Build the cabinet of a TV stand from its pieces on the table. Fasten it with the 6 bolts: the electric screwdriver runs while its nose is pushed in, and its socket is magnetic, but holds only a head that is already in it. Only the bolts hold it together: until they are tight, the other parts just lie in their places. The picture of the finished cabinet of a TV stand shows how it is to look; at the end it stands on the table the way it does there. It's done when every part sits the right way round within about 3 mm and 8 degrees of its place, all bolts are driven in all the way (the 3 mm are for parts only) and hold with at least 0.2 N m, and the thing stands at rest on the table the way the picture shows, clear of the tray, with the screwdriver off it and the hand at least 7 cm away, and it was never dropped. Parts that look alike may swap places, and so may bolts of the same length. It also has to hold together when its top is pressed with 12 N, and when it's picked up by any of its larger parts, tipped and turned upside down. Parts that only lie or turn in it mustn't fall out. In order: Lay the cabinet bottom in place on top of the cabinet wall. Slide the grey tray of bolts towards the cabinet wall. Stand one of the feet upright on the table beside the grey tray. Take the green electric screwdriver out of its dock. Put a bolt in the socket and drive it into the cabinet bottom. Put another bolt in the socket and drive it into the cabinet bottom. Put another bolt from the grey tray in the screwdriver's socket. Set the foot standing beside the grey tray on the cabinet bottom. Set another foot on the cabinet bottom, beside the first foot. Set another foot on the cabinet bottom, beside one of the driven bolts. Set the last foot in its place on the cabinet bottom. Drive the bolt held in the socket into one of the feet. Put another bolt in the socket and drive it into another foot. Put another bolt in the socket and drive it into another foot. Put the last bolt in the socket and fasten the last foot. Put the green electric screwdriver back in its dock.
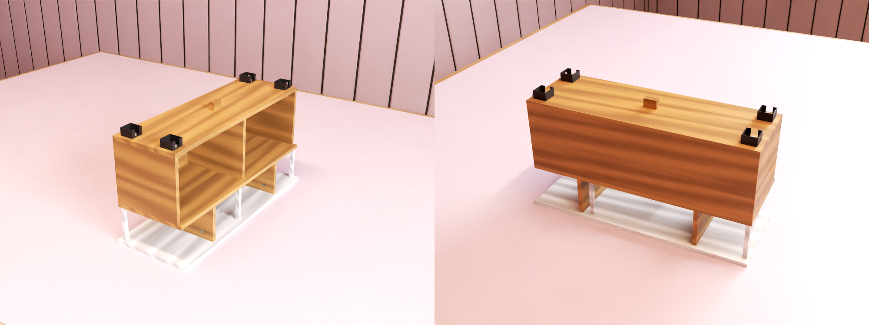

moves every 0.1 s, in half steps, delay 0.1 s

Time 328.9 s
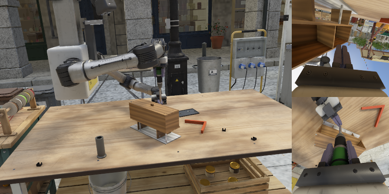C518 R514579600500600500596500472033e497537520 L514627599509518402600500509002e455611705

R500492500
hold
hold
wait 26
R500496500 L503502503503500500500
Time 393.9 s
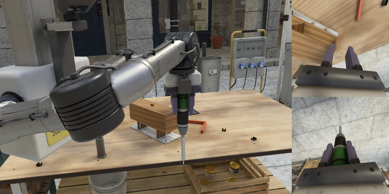C518 R522562410500600500600500505033e474531346 L543606554506599511588500452032e468550587

L584564519501430499500
L582566518501432499500
L580568515501432499500
L579570512503434500500e580530452
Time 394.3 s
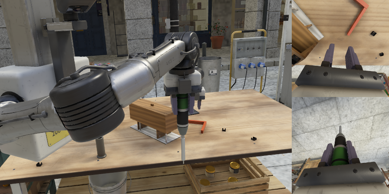C518 R522562410500600500600500505033e474531346 L560619558499599512600501501032e485556580

L581572511503434500500
L582570510503436497500
L579570510501436499500e580544428
L574566510501440499500
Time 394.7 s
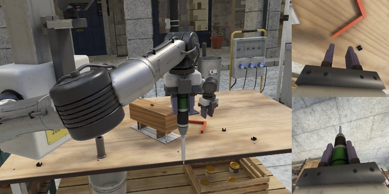C518 R522562410500600500600500505033e474531345 L577633561493599512589501546032e502564569

L568554507501448499500
L550544503503460500500
L531530502503474500500
L514514503
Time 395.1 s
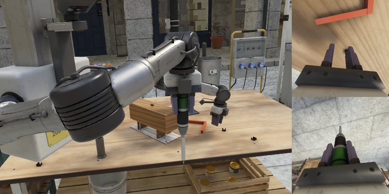C518 R522562410500600500600500505033e474531346 L590645562488599508565501576032e518573552

L504504504501498499500
hold
hold
hold
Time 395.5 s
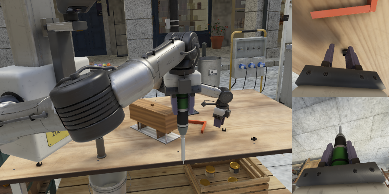C518 R522562410500600500600500505033e474531346 L591647563488599509561500579032e520575548

hold
hold
hold
hold
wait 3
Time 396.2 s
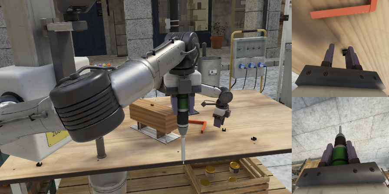C518 R522562410500600500600500505033e474531346 L591647563488599509561500579032e520575548

hold
hold
hold
hold
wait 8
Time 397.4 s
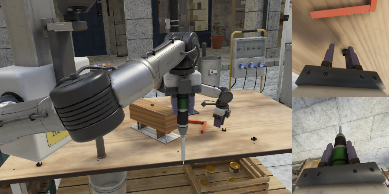C518 R522562410500600500600500505033e474531346 L591647563488599509561500579032e520575548

hold
hold
hold
hold
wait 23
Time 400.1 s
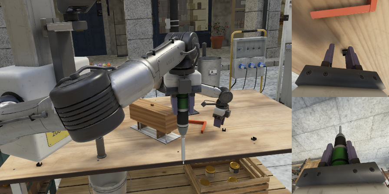C518 R522562410500600500600500505033e474531346 L591647563488599509561500579032e520575548

hold
hold
hold
hold
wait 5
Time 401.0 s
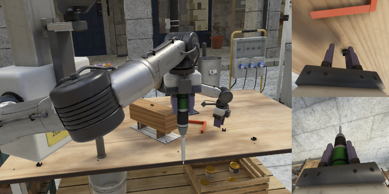C518 R522562410500600500600500505033e474531346 L591647563488599509561500579032e520575548

hold
hold
L499500499500508500500
L496498499500520500500
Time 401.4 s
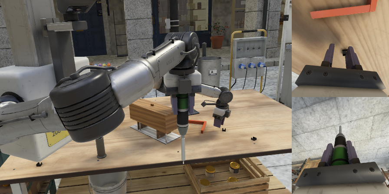C518 R522562410500600500600500505033e474531346 L591647563488599509562500579032e520575548

L497498497501540501500
L503498497501560501500
L507498496503572503500
L508498497504578501500
